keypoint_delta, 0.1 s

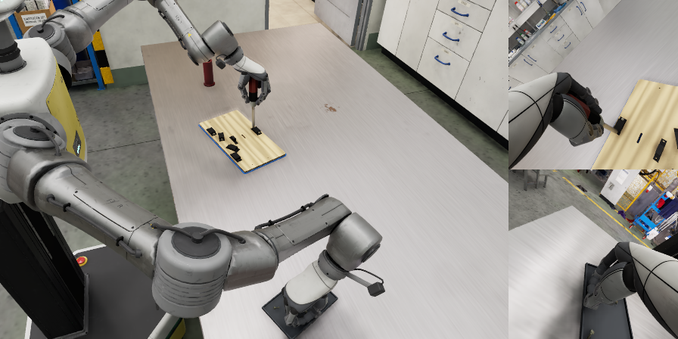R 106 788 380, 2 100 -3, -93 1 -37, 0, tips 19 44 122, 20 56 123, 7 48 70, -11 46 62. L -3 664 1075, -3 100 0, -100 -3 -5, 19, tips 15 -31 133, 26 -64 135, 7 -68 134, -11 -46 60. Base. Camera 794, 0 67 74, 100 0 0

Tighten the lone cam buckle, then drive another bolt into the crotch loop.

R500502500500499500500499500t500504498i500497498m500500500r500500500 L500500500515500500485499499t495472490i498509497m499514494r500501501
